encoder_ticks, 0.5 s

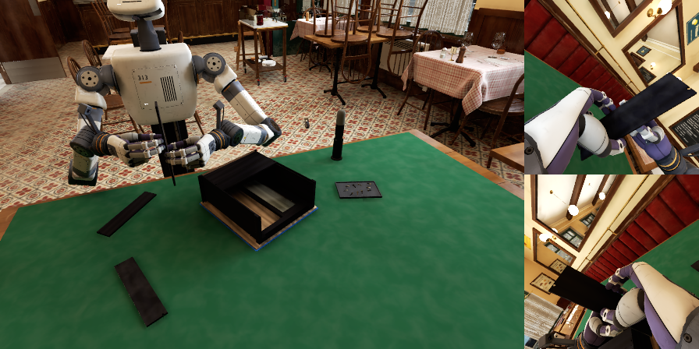R joints 29 18 -16 114 64 -48 69, 560 -18 1070, 0 100 0, 100 0 0, 36, tips 13 21 124, 24 70 125, 7 74 125, -10 43 56, -22 42 51. L joints 31 32 -34 112 65 -24 71, 563 4 1031, 2 -100 0, -100 -2 -9, 54, tips 15 -12 124, 24 -81 125, 6 -81 125, -10 -40 66, -21 -39 60. Torso joints 621. Base. Camera 1359 39 1441, -80 23 -55, 30 95 -4
2374,2256,1865,3349,2772,1500,2830,36,13,21,124,24,70,125,7,74,125,-10,43,56,-22,42,51,2405,2407,1663,3320,2786,1776,2850,54,15,-12,124,24,-81,125,6,-81,125,-10,-40,66,-21,-39,60,621,0,0,2048

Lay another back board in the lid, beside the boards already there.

2374,2256,1866,3349,2772,1500,2830,21,17,50,115,22,58,122,6,59,120,-10,43,57,-22,42,51,2405,2407,1663,3320,2785,1775,2850,34,16,-33,121,23,-70,125,6,-70,123,-10,-40,63,-21,-39,57,621,0,0,2048
